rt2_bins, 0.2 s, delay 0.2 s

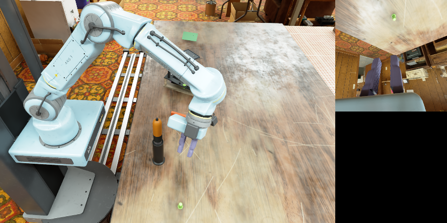R 575 -207 963, -21 -42 -88, 90 -44 0, 19. Base. Camera 541 -617 1508, -5 72 -69, 100 7 0

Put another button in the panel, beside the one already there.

0 134 115 100 124 132 100 162 128 128 128
